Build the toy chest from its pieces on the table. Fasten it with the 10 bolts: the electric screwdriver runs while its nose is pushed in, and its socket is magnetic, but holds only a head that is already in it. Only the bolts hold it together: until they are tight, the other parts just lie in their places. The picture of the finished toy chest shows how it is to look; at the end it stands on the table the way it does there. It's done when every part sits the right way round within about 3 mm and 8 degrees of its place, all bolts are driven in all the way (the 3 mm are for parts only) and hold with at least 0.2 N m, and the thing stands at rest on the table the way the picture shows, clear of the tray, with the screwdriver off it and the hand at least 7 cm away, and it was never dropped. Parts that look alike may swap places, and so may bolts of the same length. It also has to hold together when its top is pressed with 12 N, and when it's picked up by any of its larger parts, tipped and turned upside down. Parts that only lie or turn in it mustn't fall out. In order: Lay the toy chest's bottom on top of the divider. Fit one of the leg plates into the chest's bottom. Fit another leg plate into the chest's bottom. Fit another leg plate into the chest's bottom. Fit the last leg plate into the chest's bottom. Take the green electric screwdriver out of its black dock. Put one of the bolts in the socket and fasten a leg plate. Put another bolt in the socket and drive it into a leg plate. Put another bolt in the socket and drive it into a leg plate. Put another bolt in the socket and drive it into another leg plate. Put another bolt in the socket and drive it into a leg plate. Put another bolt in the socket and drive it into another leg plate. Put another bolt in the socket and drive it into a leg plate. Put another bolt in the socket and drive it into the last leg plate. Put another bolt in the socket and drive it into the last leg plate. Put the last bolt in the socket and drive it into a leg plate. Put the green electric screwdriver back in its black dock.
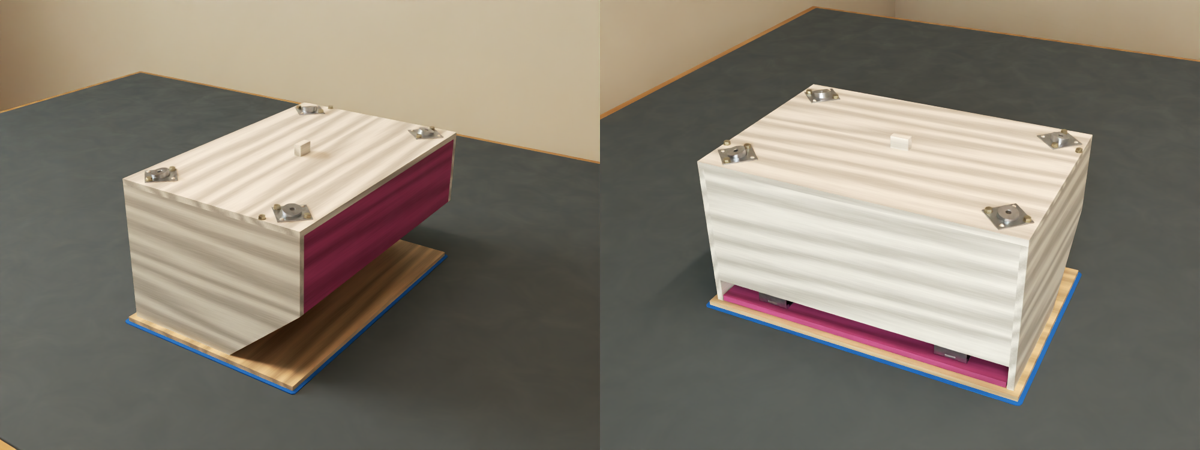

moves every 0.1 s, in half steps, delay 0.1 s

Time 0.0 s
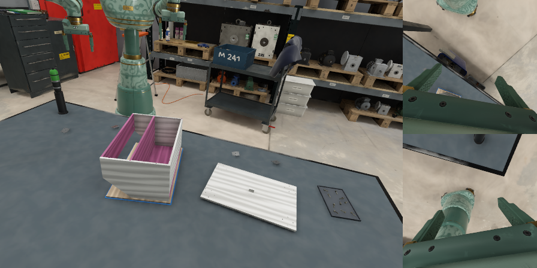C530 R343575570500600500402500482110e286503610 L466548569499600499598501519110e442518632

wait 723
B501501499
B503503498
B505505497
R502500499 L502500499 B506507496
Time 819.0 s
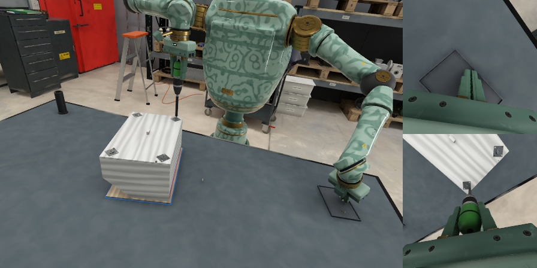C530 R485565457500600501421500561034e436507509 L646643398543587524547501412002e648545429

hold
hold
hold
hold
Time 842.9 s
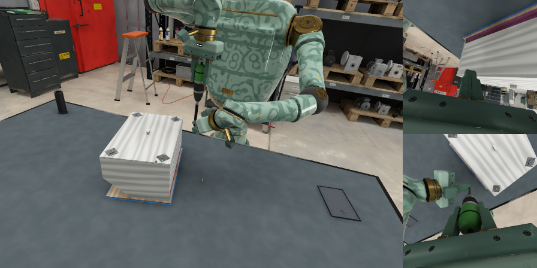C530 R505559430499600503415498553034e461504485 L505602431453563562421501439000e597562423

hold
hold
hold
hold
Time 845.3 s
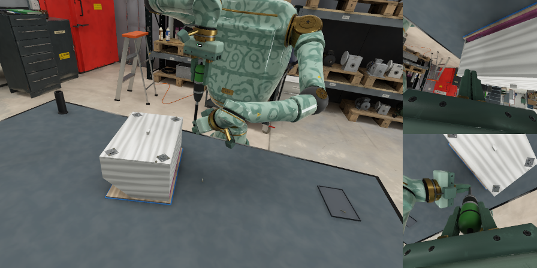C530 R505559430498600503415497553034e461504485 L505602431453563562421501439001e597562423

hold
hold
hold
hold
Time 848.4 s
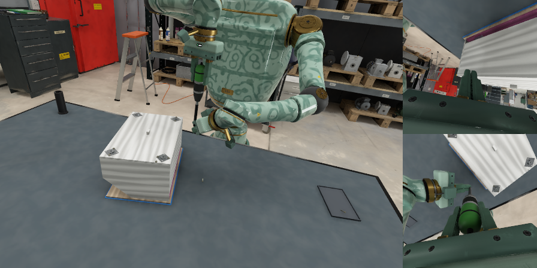C530 R505559430498600503415497553034e461504485 L505602431453563562421501439001e598562423

hold
hold
hold
hold
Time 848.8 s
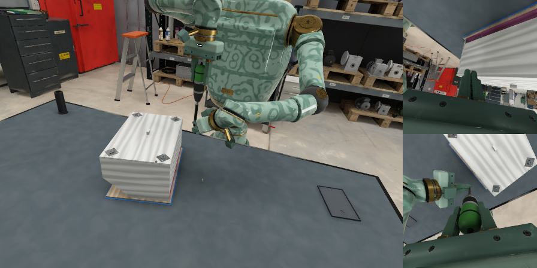C530 R505559430498600503415497553034e461504485 L505602431453563562421501439001e598562423

hold
hold
hold
hold
hold
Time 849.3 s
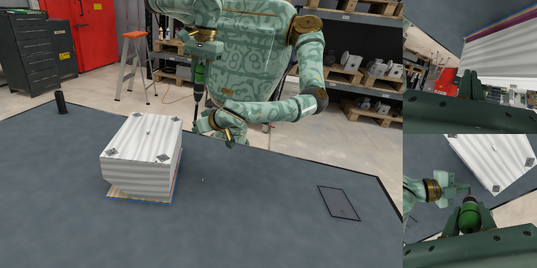C530 R505559430498600503415497553034e461504485 L505602431453563562421501439001e598562423

hold
hold
hold
hold
hold
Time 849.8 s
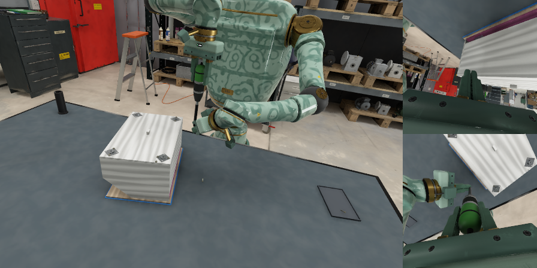C530 R505559430498600503415497553034e461504485 L505602431453563562421501439001e597562423

hold
hold
hold
hold
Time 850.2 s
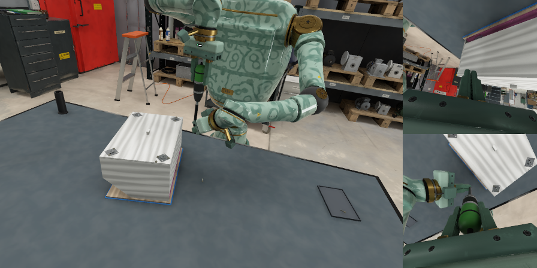C530 R505559430498600503415497553034e461504485 L505602431453563562421501439001e598562423

hold
hold
hold
hold
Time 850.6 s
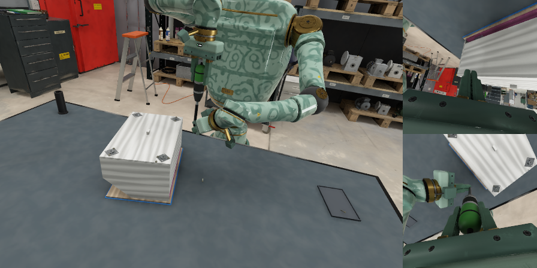C530 R505559430498600503415497553034e461504485 L505602431453563562421501439001e598562423

hold
hold
hold
hold
hold
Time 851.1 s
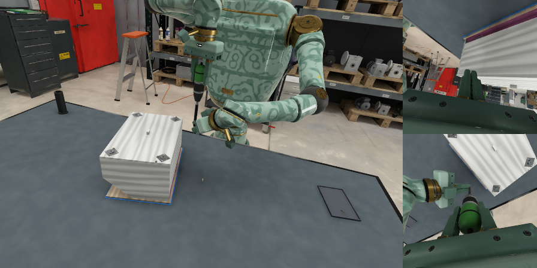C530 R505559430498600503415497553034e461504485 L505602431453563562421501439001e597562423

hold
L501500502500500500515
L501500502500500500508
hold
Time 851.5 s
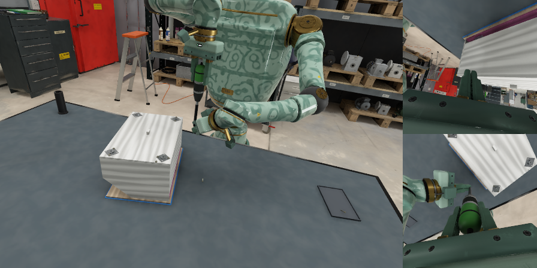C530 R505559430499600503415498553034e461504485 L505602431453563562421501439011e597562423

hold
hold
hold
hold
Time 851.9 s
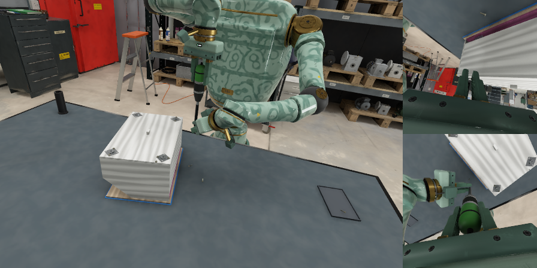C530 R505559430499600503415498553034e461504485 L505602431453563562421501439008e597562424

R501498502498500501500
hold
hold
hold
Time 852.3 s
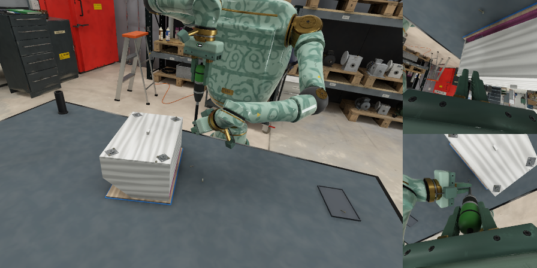C530 R505559430499600502415498553034e460504485 L505602431453563562421501439008e597562423

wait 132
L500498500
L505498494
L511498488
L516498483
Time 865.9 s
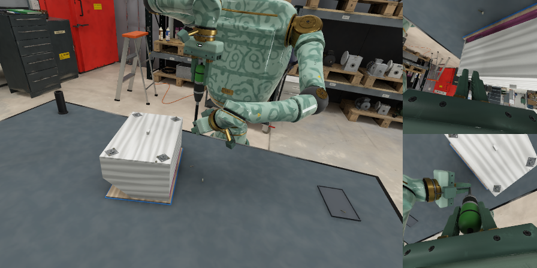C530 R505559430499600502415498553034e460504485 L506602429453563562421501439008e598562423

L517498480
L512484486
L505470494
L500468500
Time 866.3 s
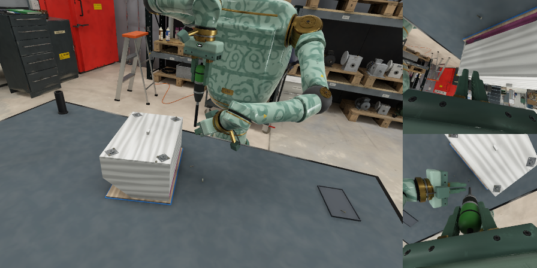C530 R505559430499600502415498553034e460504485 L508599426453563562421501439008e600560422

L501476502
L501486502
L501494502
hold
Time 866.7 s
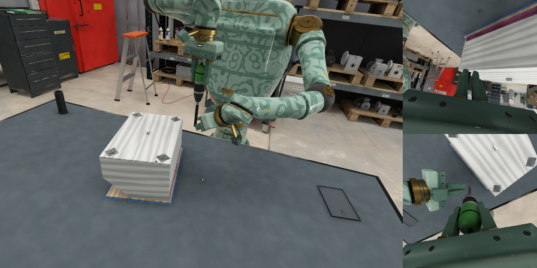C530 R505559430499600502415498553034e460504485 L508596426453563562421501439008e600559421

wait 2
Le503494495
Le506478486
Le506462479
Le506456477
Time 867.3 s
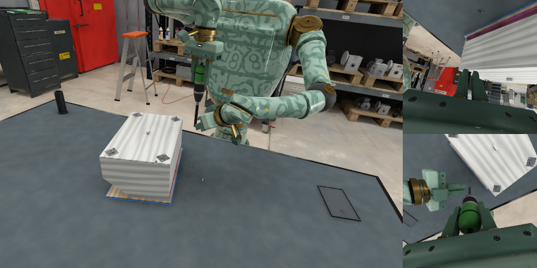C530 R505559430499600502415498553034e460504485 L508596427453563562421501439008e601555419

Le502454479
Le500454479
Le497454482
Le495456485
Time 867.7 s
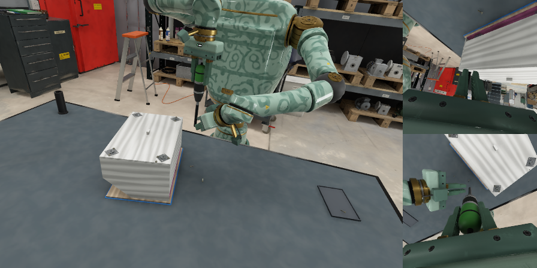C530 R505559430499600502415498553034e460504485 L508596427453563562421501439008e601545414

hold
hold
hold
hold
hold
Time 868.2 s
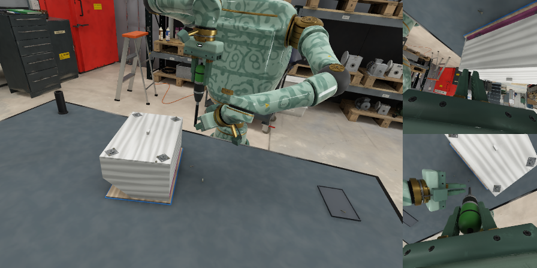C530 R505559430499600502415498553034e460504485 L508596426453563562421501439008e600542413

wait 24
R500494500 L504498501
R500486500 L514498498
R499474502 L529498491498500499500e524488497
R495464506 L550500485495500497500
R485458511 L569498481494500495500
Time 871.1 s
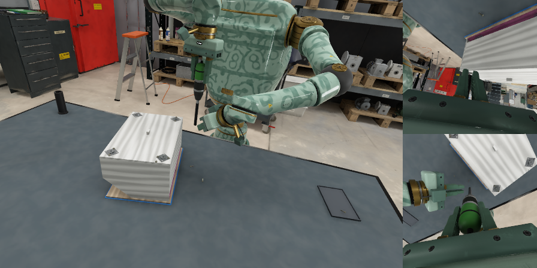C530 R504555430499600502415498553034e460502486 L514596424453564561421500439008e605540413

R463456524 L589502475492500494500
R440458535 L598504470491500492500e575478504
R420470545 L602508471491500492500
R411482550 L601510473492500494500
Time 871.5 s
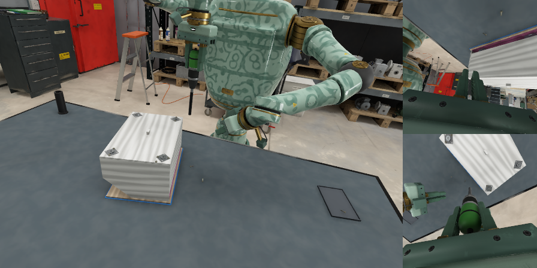C530 R495547436499600501415499553034e451497494 L531597419456569557421500438008e621536414

R409490553500500500500 L602514471492502494500
R411496552e435514568 L603514468491502492500e562482517
R409502553 L601516469491500492500
R408506553500500500500 L601516469491500492500
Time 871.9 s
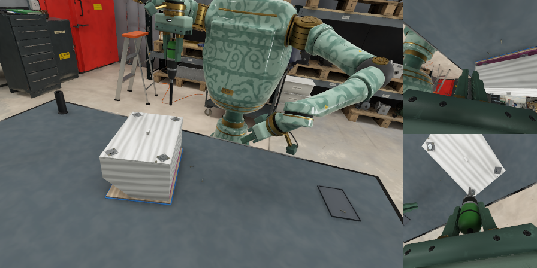C530 R476546446500600501415499553034e437499509 L553600413459575552421500438008e636533418

R409510553 L601518469493502492500
R417516549 L601522469493502492500
R427518541 L599524470491500492500
R443518532 L599524470491500492500
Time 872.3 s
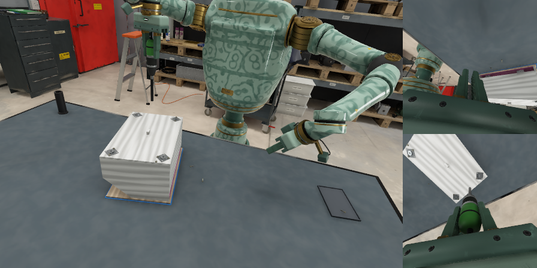C530 R458549457500600500415500553034e429503523 L574604406463580548421501438008e646531423

R467514521500500500500 L599524470491500492500e531488520
R485508511 L599528470491500492500
R495502504 L601530467491500492500
R499500502 L599532468491500492500
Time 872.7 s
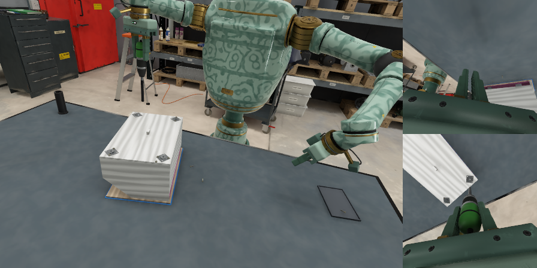C530 R451552460500600500415500553034e427506527 L595610399467584543421501438008e652530427

R499500502 L595534469489500493500
L594538471489500493500
L594544471491500492500
R500496500 L592552472491500492500
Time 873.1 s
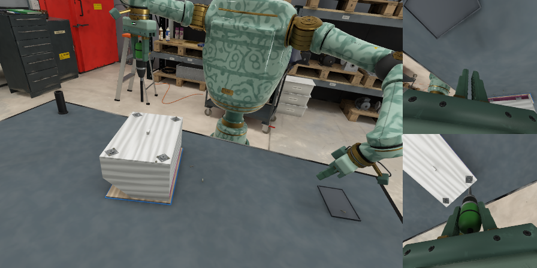C530 R451553461500600500415500553034e427506528 L618619392472589537421501438008e654532429

L584560474491500492500
R500498500 L573564478491500492500
L553566482492500494500e469536488
L534560488492500494500
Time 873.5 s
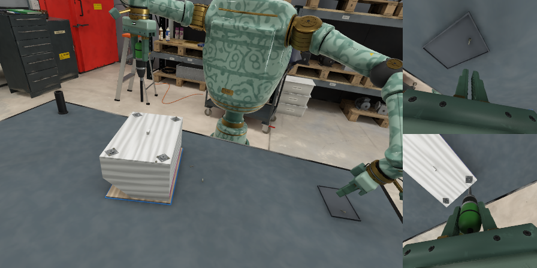C530 R451553460500600500415500553034e427506528 L633632387476592532421501438008e649539428

L517546493
R501498502 L506528498495500497500
L500512500
hold
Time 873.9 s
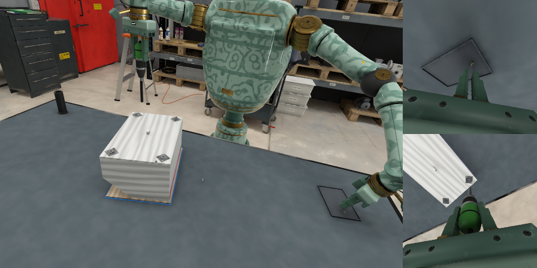C530 R451553460500600500415500553034e427506527 L636639386478593529421501438008e646543427

L498500501500500500500
hold
hold
hold
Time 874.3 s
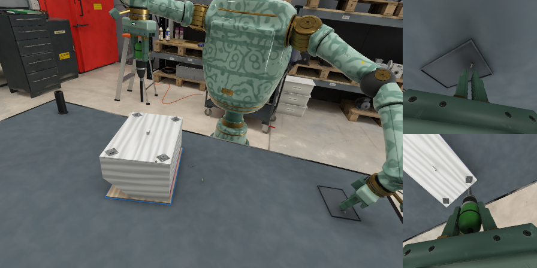C530 R451553460500600500415500553034e427506528 L635639386478593529421501438008e646543427

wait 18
L501504502
L501512502
L501514502
L500514500
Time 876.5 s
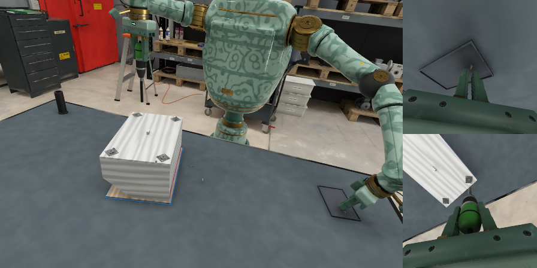C530 R451553460500600500415500553034e427506528 L635641386478593529421501438008e645545427

L502512499
L501510502
Le499510504
hold
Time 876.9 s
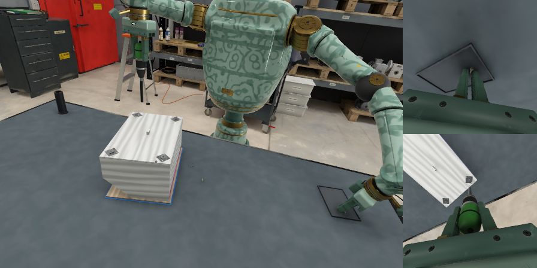C530 R451553460500600500415500553034e427506528 L635643386478593529421501438008e643547427

hold
hold
hold
L502502499500500500492
hold
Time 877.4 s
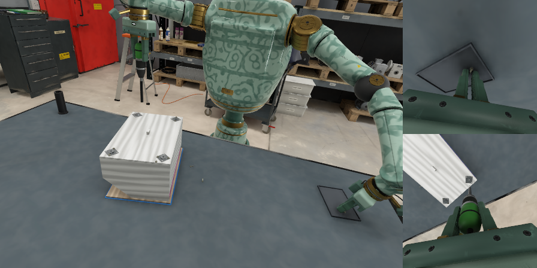C530 R451553461500600500415500553034e427506528 L636643386478593529421501438002e643548427

hold
L501502502
hold
hold
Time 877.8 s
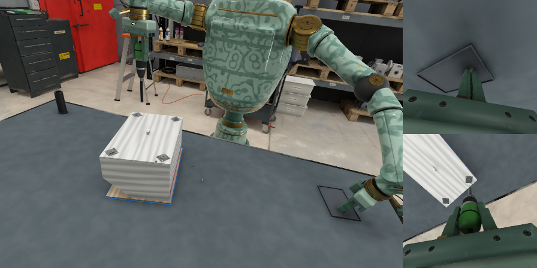C530 R451553460500600500415500553034e427506528 L636643386478593529421501438002e643548427

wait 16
L501498502
L501490502
L498476501499502502500
L494460502496508507500
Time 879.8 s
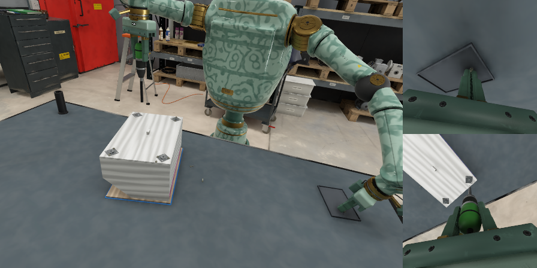C530 R451553460500600500415500553034e427506528 L636642386478593529421501438002e645546428

L487448506493516512500
L472438511489524518500
L455438518487526521500
L442442522486528523500
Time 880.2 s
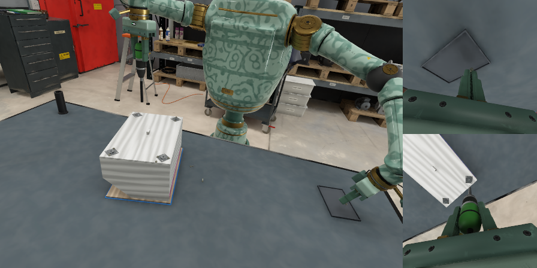C530 R451553460500600500415500553034e427506528 L631631388473593526414489450002e655536432

L434452524484528524500
L429458526484528522500
L427464529484528522500
L427468529482528522500
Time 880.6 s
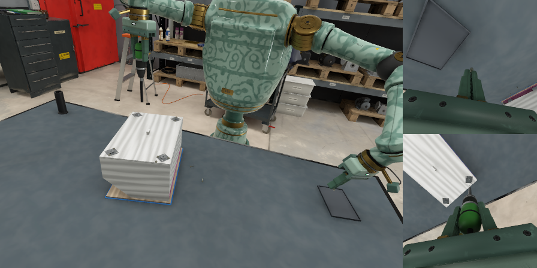C530 R451553460500600500415500553034e427506528 L617621393464591522409471471002e661530436

L427472529481528520500
L423474530479528521500
L421476530479528521500
L423478530479526519500
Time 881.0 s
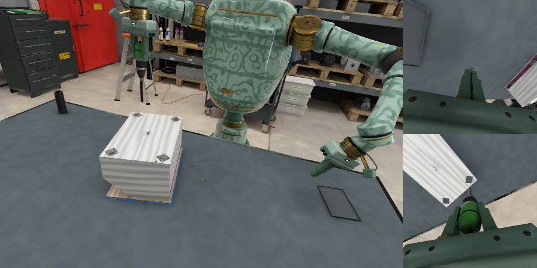C530 R451553460500600500415500553034e427506528 L602616399455587517411455495002e663528437

L423480528476526518500
L423482528476526518500
L423482528476524518500
L423484528476524518500
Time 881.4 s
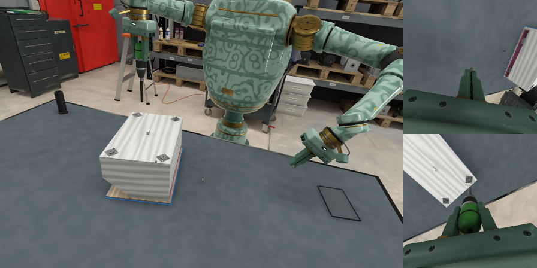C530 R451553460500600500415500553034e427506528 L585612404446584512419445521002e662529437

L423486530474524518500
L423486530474524516500e485510486
L423486530473524515500
L423486528471522515500
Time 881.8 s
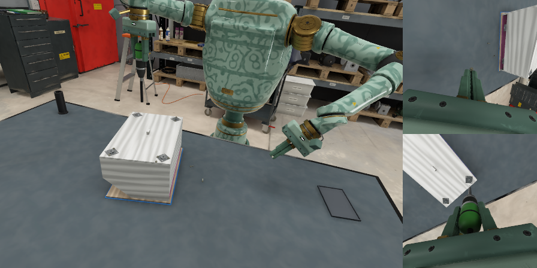C530 R451553460500600500415500553034e427506528 L568609410438578507432442545002e658532434

L423490530471522515500
L423490530471522515500
L423488528471520513500
L423488528469520514500
